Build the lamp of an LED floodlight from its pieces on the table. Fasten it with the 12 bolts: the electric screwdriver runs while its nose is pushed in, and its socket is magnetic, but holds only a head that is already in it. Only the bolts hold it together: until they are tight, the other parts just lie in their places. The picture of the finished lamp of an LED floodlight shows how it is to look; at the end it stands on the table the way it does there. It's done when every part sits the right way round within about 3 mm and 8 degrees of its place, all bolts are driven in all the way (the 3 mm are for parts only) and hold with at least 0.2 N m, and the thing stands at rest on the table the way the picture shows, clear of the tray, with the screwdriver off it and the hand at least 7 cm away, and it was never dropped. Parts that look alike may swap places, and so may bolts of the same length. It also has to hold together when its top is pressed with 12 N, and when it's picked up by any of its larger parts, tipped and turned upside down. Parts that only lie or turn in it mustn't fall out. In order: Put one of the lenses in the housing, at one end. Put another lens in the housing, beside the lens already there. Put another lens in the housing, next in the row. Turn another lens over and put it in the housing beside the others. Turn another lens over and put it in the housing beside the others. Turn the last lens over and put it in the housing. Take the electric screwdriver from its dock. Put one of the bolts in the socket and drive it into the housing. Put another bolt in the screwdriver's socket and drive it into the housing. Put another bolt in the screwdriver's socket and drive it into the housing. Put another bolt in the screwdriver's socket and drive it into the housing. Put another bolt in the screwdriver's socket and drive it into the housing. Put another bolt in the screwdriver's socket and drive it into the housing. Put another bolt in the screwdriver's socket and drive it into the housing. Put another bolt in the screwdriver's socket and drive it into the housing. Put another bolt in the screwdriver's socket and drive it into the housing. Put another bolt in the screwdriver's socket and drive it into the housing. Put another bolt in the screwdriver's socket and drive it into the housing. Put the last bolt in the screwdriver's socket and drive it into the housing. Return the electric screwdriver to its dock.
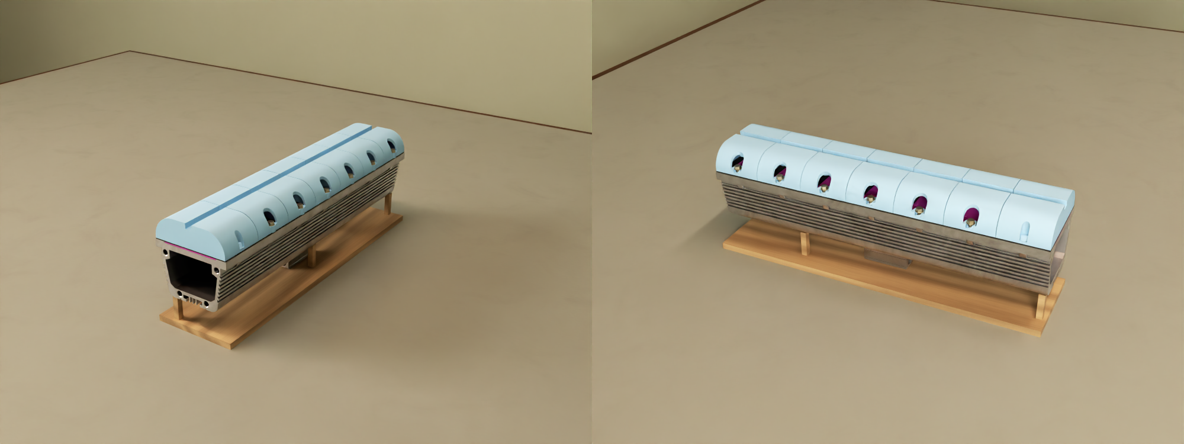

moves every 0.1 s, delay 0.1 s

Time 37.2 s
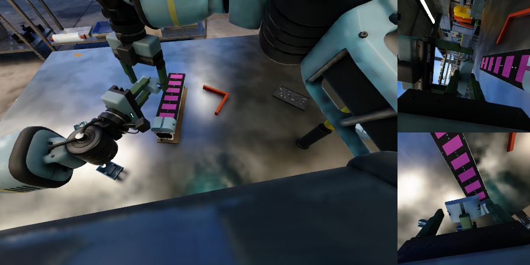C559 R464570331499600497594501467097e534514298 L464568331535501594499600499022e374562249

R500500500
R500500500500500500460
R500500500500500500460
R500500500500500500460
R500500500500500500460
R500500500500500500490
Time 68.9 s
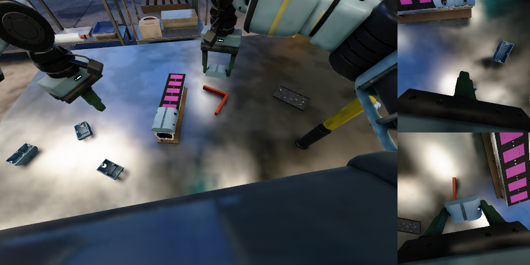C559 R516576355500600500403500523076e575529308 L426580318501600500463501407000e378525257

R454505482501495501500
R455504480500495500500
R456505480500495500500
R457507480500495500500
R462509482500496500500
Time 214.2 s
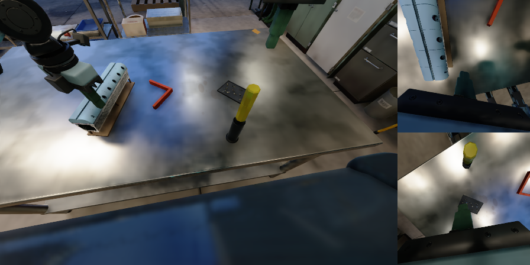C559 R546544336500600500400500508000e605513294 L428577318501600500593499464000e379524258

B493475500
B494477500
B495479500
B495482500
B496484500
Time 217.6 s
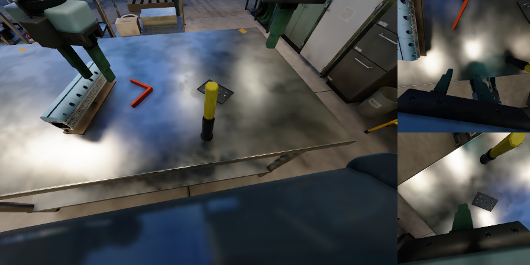C559 R546544336500600500400500508000e605512294 L445550316501600500598499482052e390510264

L546495497500492500500e529488515
L549499498500492500500
L550500498500492500500
L550499497500492499500e536491514
L549499497500492499500
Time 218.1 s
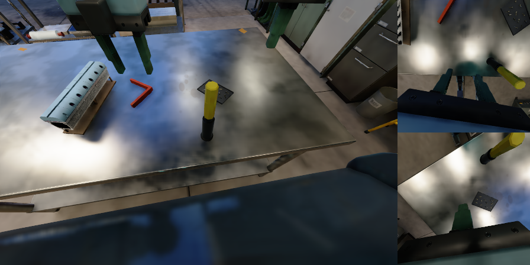C559 R546544336500600500400500508000e605512294 L470546315500600500600500497052e407504272

L548499498500492500500
L548500499500492500500
L546502499500492499500e539495507
L543504498500493499500
L536505498501494500500
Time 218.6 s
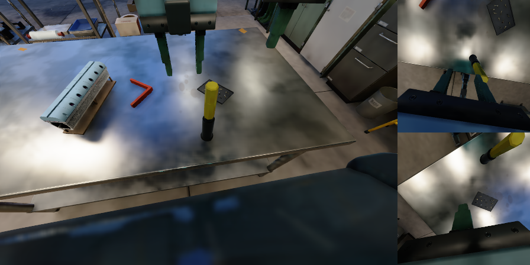C559 R546544336500600500400500508000e605512294 L496546313500600499599500513052e429501278

L528506498501495500500
L518506499
L509505500500499499500
hold
L500501500
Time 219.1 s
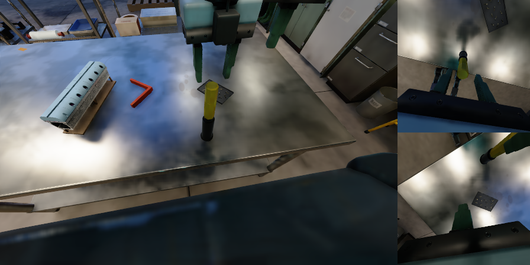C559 R546544336500600500400500508000e605512294 L510549313501600499598500520052e440502279

hold
hold
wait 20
L500501499500499500500
L500503497500498501500
L499508497501498501500
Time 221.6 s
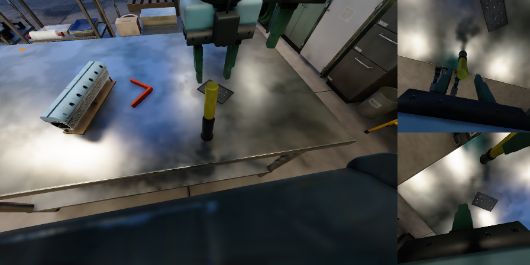C559 R546544336500600500400500508000e606512294 L510550312501600499598499521052e440502280

L499516497501497500500
L498525498e495506503
L498532500
L498534500
L499533500
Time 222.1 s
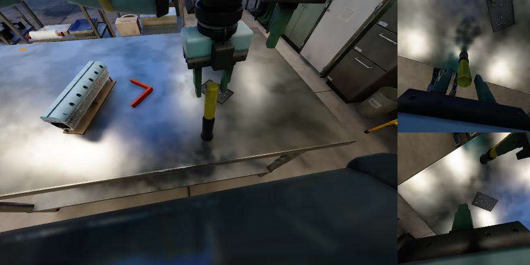C559 R546544336500600500400500508000e606512294 L509560311500600500597500524052e438505281

L500527500
L500519501
L501511500
L501506500
hold
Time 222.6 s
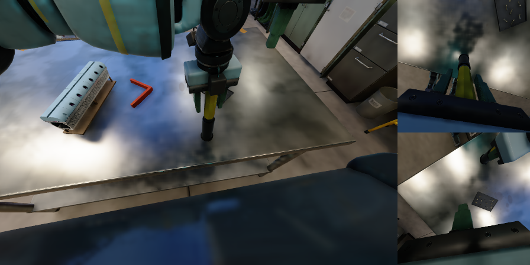C559 R546544336500600500400500508000e606512294 L509573311500600500597500524052e437511283

L500501500
L500501500500500500460
L500501500500500500460
L500501500500500500460
L500502500500500501470
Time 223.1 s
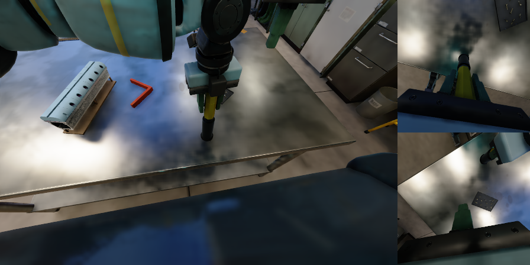C559 R546544336500600500400500508000e606512294 L509574311500600500597499524030e437512284

hold
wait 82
L499499500
L499495500
L500485500e501490497
L501473500
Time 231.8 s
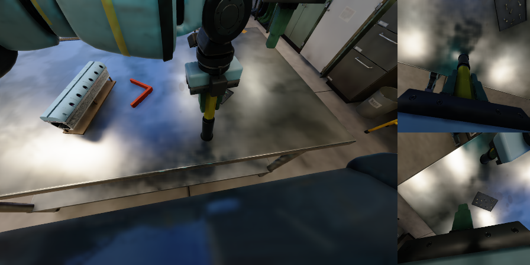C559 R546544336500600500400500508000e605512293 L509573311500600500597500524030e438512283

L502465499
L501462499
L500460500e503482491
L500459499
L498460498
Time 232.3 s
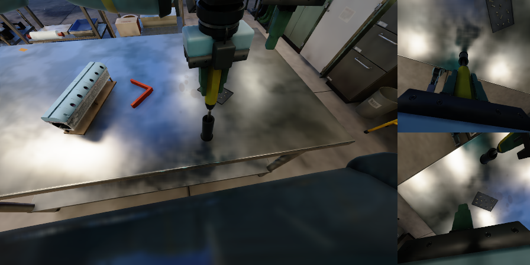C559 R546544336500600500400500508000e606513294 L509556311500600500597500524030e439503280

L494463498
L486469499e491486492
L477476499500501500500
L466484499
L457491499499502500500e462498492
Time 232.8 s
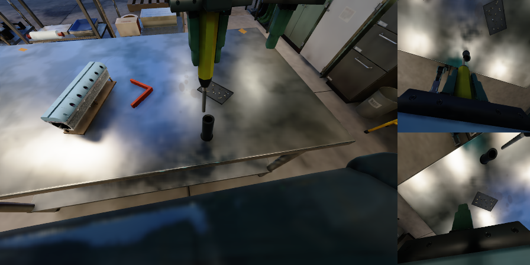C559 R546544336500600500400500508000e605513294 L503538310500600501597500523030e436496276

L453494499499502499500
L454496499500502500500
L454497500500502500500e463503489
L454498500499502500500
L453497498499502500500
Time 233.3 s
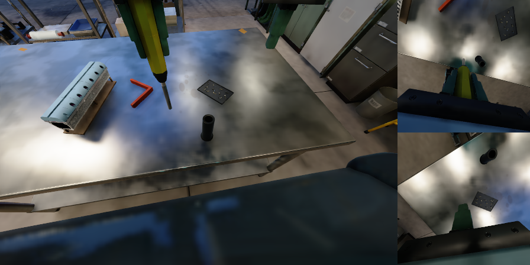C559 R546544336500600500400500508000e606513294 L479535310501600500598499520030e414497271

L452496497500502500500e465505483
L457496497500502500500
L465497498
L476498500499501501500
L486499500
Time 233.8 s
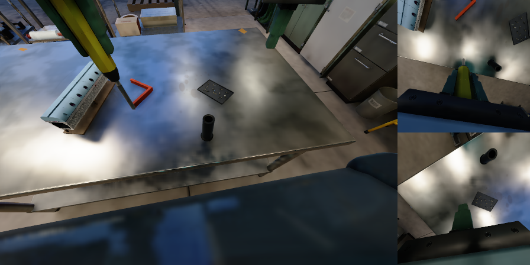C559 R546544336500600500400500508000e606513294 L455533309501600500599499516030e397500264

L494499500
hold
hold
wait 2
B501501500
B507505500
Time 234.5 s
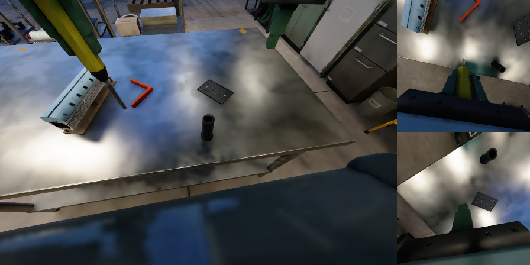C559 R546544336500600500400500508000e606513294 L451533309500600499599500516030e395501262

B518512500
L498500502500500499500 B530519500
B540525500
B546530500
B549532500
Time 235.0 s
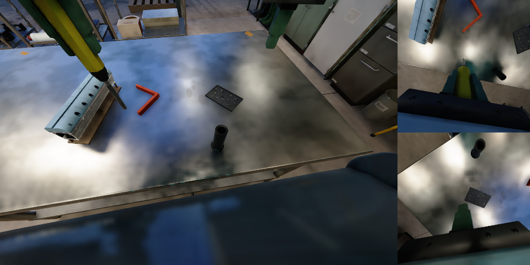C559 R546544336500600500400500508000e608513291 L451533309501600500599499516030e396501260

B548531499
B544528499
B537524500
B528518500
B517511500
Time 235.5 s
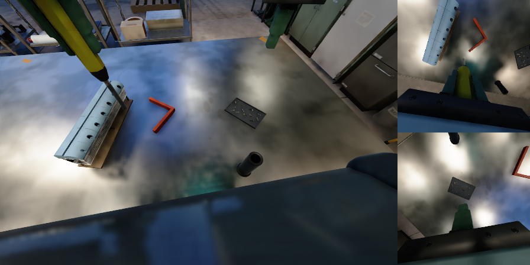C559 R546544336501600500400501509000e607512292 L451533309501600499599499516030e396501260

hold
hold
hold
hold
hold
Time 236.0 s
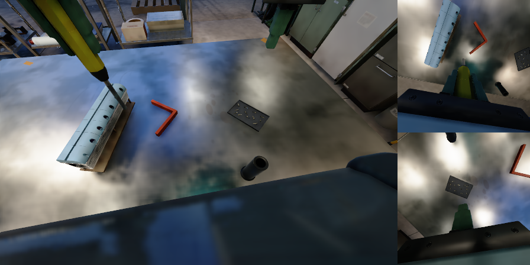C559 R546544336500600500400500508000e605513294 L451533309501600500599499516030e394501263

hold
hold
hold
hold
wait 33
R500503501500501500500
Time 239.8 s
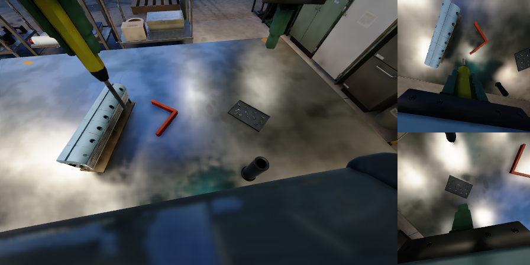C559 R546544336500600500400500508000e606513294 L451533309501600500599499516030e395501262

R501509503500503500500
R502516505500505500500e502514504
R503523507500507501500e503522505
R505530508500510501500e505526505
R506536509500512500500e505529504
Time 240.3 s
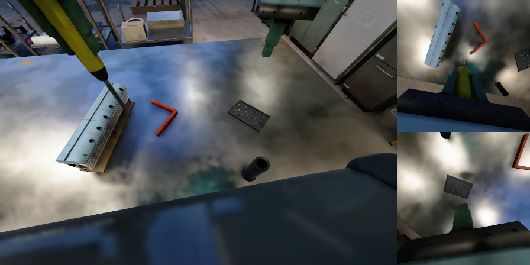C559 R547552338500600500402500518000e606517295 L451533309501600499599499516030e395501262

R506539509500513501500e506531503
R509543507499515501500e507536501
R510540506500515500500e508533498
R511542504500515500500e507533497
R511540503501515500500e508531495
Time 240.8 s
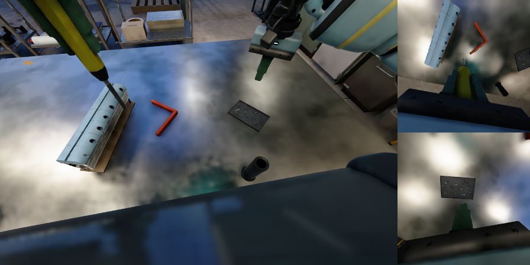C559 R552575342499600499410499543000e610536296 L451533310501600500599499516030e394501262

R511536502501513499500e507527494
R510529501500511499500e506522494
R509522500500509500500
R507516499501506500500e504512495
R504508499501504499500
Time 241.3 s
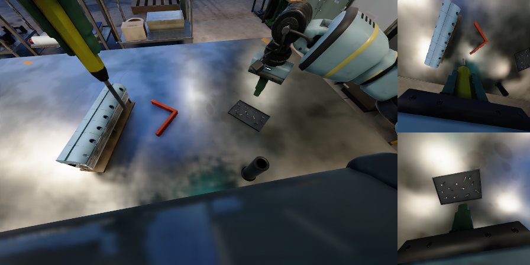C559 R557591343499600500421500562000e613549293 L451533309501600499599499516030e394501262

R501504499
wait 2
R500499500
hold
R500500500
R500503500 L499499502
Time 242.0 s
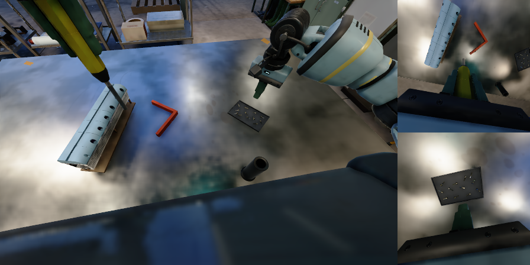C559 R558593343500600501423500564000e614551292 L451534310501600500599499516030e394501262

R501506500 L499499503
R501508500500501501500 L499499504
R501509500500502501514 L498499505
R501507501500501500510 L499499505
R501505501 L499499504
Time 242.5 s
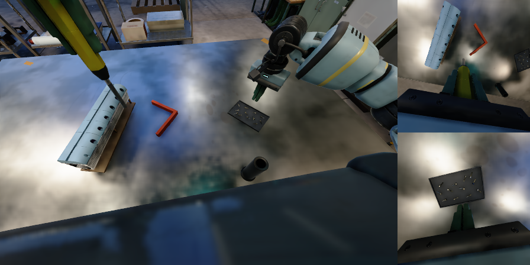C559 R558597343500600500424499565009e614553292 L450534312501600499599499516030e395502263

R500503500
hold
hold
hold
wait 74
R499501499500503500500
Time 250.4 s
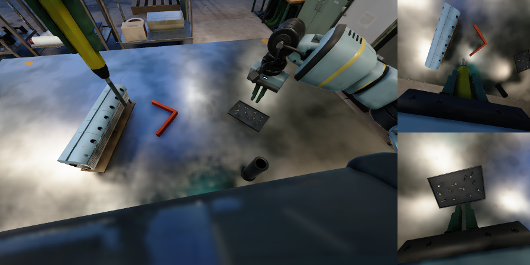C559 R558598343500600500424500565010e614553292 L450534313501600500599499516030e395502263

R497504497500508500500
R493507494500515500500
R488511490500525500500
R485515487500530500500
R485517486500528500500
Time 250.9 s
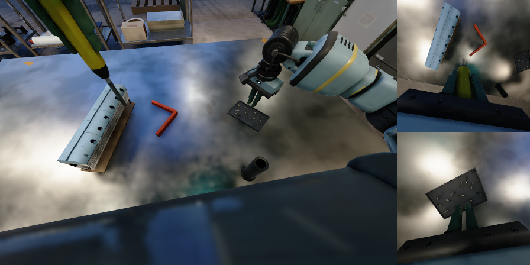C559 R554602340500600500446500584010e614555292 L450534313501600500599499516030e395502263

R488515489500522501500
R493510494500512501500
R498505498500505500500
R500502499
hold
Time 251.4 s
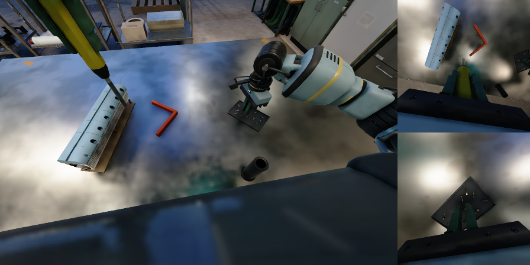C559 R550608336500600500471499596010e612560291 L450534313501600500599499516030e395502263

hold
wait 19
R498501499
R496502499
R495503499
R495503499
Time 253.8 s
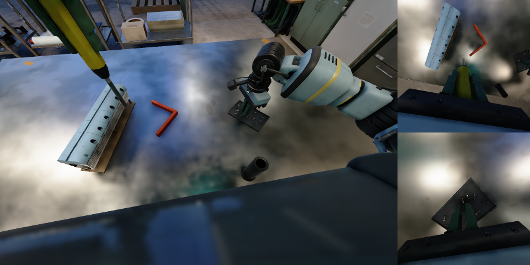C559 R549608336500600500471499596010e612560292 L450534313501600500599499516030e395502263

R495503499
R497503499
R499503499
R500503499
R501503499
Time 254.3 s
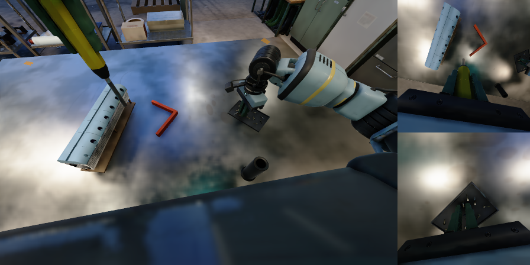C559 R547610336500600500471499596010e611561292 L450534313501600500599499516030e395502263

R501503500
R500503500
R499503500
R499503500
R500503500
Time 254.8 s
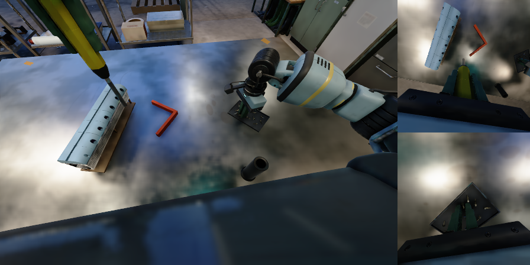C559 R547611336500600500471499596010e611562292 L450534313501600500599499516030e395502263

R500500500
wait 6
R500500500500500500496
hold
R500500500500500500497
hold
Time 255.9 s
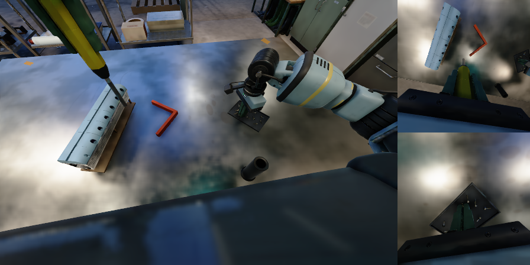C559 R547612336500600500471500596003e610562292 L450534313501600500599499516030e395502263

hold
R500500500500500500497
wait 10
R500497499
R500494499
R500491500
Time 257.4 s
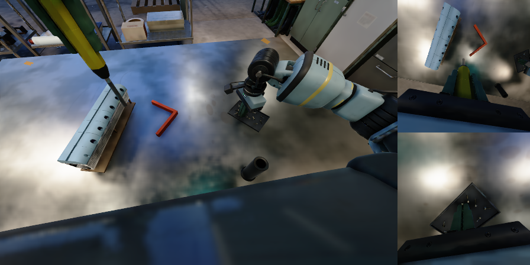C559 R547611335500600500471500596002e610562292 L450534313501600500599499516030e395502263

R500488500
R500488500
R500491500
R500496500
hold
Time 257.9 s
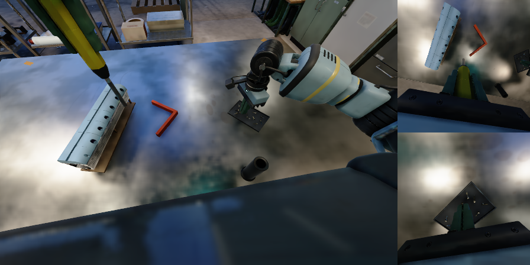C559 R547606335500600500471500596002e611560293 L450534313501600500599499516030e395502263

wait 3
R499500500
R493500498500499502500
R481501495499496504500e494499504
R467502491497494507500e488497508
R453500487496493511500e483497511
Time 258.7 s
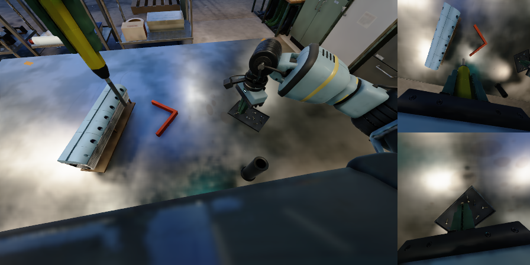C559 R543606334497600500469499595002e609560294 L450534313501600500599499516030e395502263

R442498482494492515500e481497512
R436494478492492519500e479495512
R433488475490494522500e480494510
R433482473489497524500e481495509
R436478473487499525500e484497507
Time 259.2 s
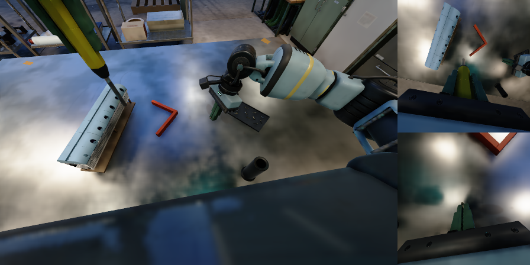C559 R512603325469594485456499590002e598557300 L450534313501600500599499516030e395502263

R440474475487501526500e487498505
R444472479488503527500e489500504
R450471483488506526500e492502503
R456471486489507524500e493502502
R461472490491508522500e493502501
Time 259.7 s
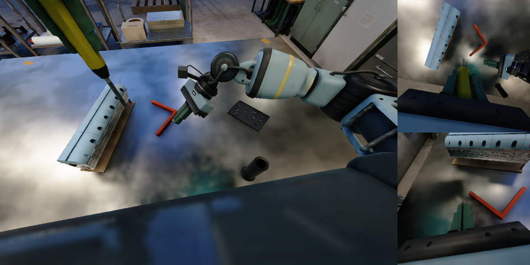C559 R480590312430564469459499591002e591556303 L450534312501600499599499516030e395502263

R466475494493508520500e493503501
R470477497494508518500e493504501
R475480499495508515500e493504501
R479483501496508513500e493504501
R482487502497508511500
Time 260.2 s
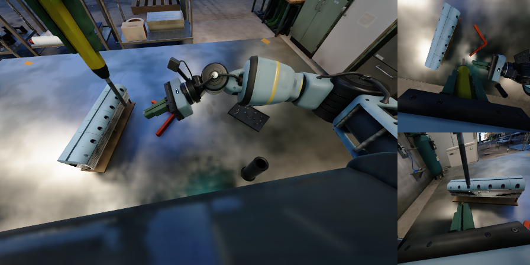C559 R461577309408531475473499596002e586557304 L450534312501600499599499516030e395502263

R486490502498507509500e494504500
R490493502499505506500
R494495501500503504500
R497498501
hold
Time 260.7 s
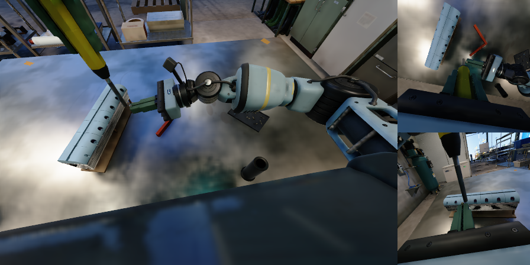C559 R454572310403517484484499599002e583559304 L450534313501600500599499516030e395502263

hold
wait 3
R500504500
R500509499
R497514498
R494516498
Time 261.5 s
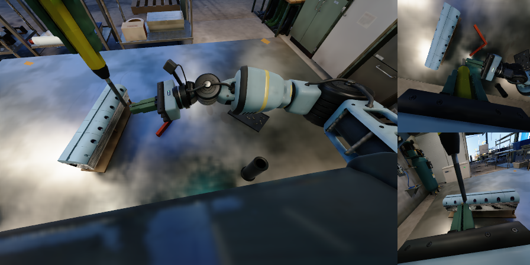C559 R454574311403516484484499599002e583561304 L450534313501600500599499516030e395502263

R492512499
R492505499
R495501499
R498501499500501500500
hold
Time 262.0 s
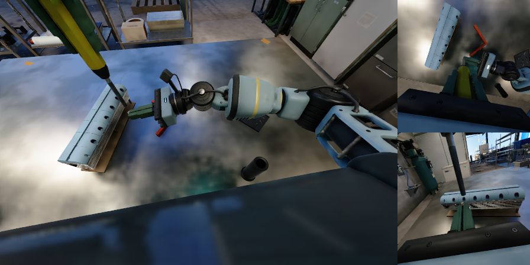C559 R451579310403516484484499599002e580565303 L450534313501600500599499516030e395502263

hold
hold
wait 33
Re499510497
R500499500e499517494
Re498519493
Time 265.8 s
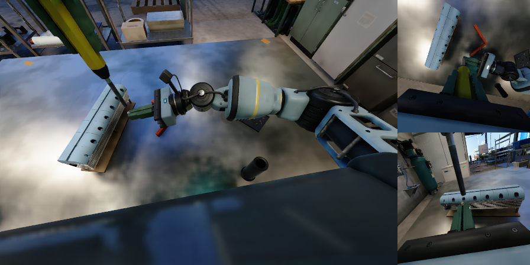C559 R451579310402516485485499599002e580566303 L450534313501600500599499516030e395502263

Re498519493
Re497521492
Re496522490
R500500500
hold
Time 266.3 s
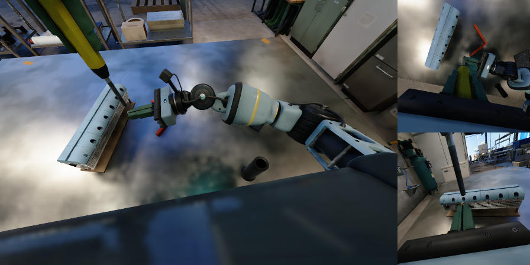C559 R451578310402516485485499599002e578577298 L450534312501600500599499516030e395502263

hold
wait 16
L500502497
L501504495
L500506496
L499506498
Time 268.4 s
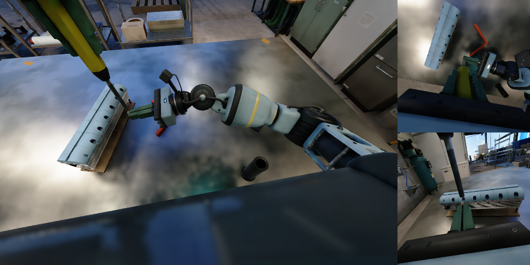C559 R451578310402516485485499599002e578578298 L450535311501600500599499516030e394502263

L499506499
L500506499
L501505499
L500504499
L500504499
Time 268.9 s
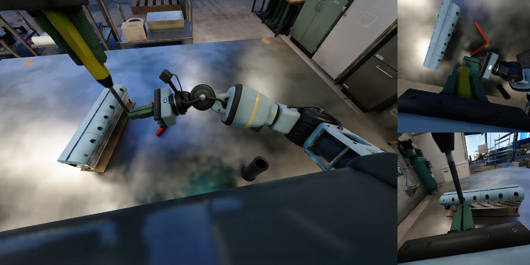C559 R451578310402516485485499599002e578578298 L450539311501600500599499516030e393504263

L499504500
L500504500
L500504500
L500504500
L500504500
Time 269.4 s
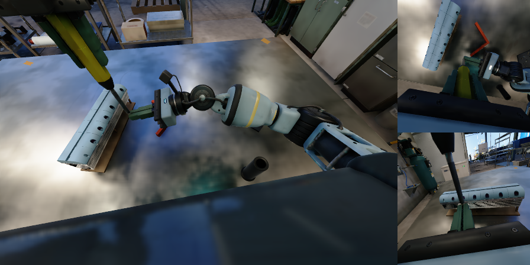C559 R451579310403517485485499599002e578578298 L450540311501600500599499516030e393505263

L500504500
hold
L500502500
L499500500
L499498501
